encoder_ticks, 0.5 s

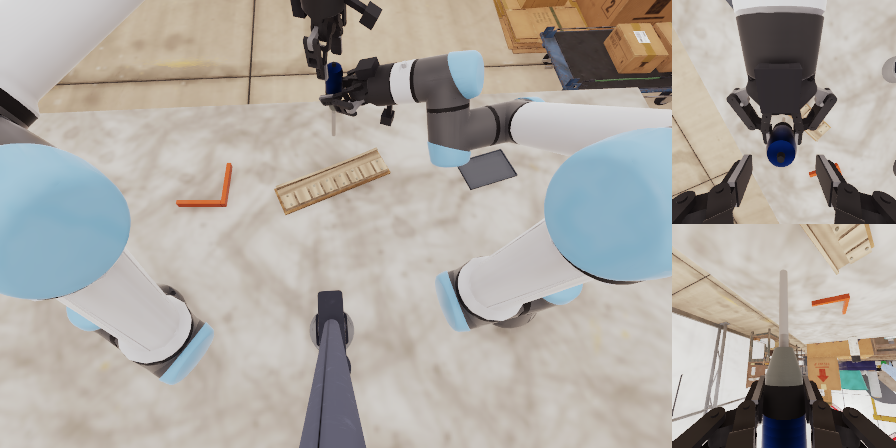R joints 11 -2 135 181 44 -33, 460 -31 283, 37 80 -47, -91 42 0, 36. L joints 33 11 75 87 86 -81, 460 -23 371, -2 -7 -100, -91 42 -1, 67. Camera -100 -3 841, 41 -2 -91, -6 -100 0
2173,2029,3580,4105,2552,1673,36,2429,2171,2903,3043,3032,1123,67

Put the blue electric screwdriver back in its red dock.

2009,1903,3642,3911,2459,1508,0,2401,2142,2893,3005,3024,1095,67
